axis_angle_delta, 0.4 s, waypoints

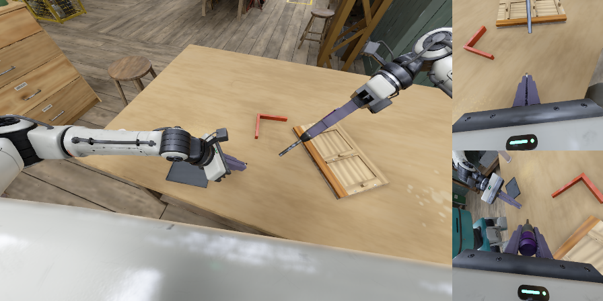R 471 -197 179, -27 60 -75, 67 -45 -60, 29. L 401 -5 47, 28 -59 -76, -89 -46 4, 2. Base. Camera 140 10 535, 54 8 -84, 14 -99 0

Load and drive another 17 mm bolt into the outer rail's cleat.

right position: -1.1 4.7 -1.7; rotation: 0.91 -0.09 0.41 8.4; gripper: 0.0
left position: 0.8 -2.9 1.3; rotation: -0.66 -0.68 -0.32 6.3; gripper: 0.0
base: 0.0 0.0 0.0
